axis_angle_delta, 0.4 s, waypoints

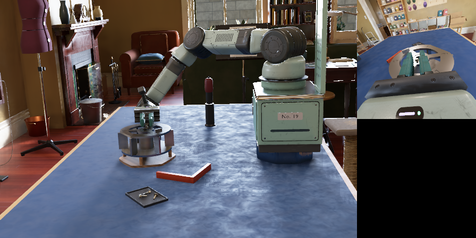R 482 -8 128, -16 99 -5, 99 16 1, 19. Camera 162 1527 528, 13 -96 -25, -99 -12 -5

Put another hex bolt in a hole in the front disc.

position: 0.0 -0.3 0.5; rotation: -0.71 0.05 -0.70 0.7; gripper: 1.7
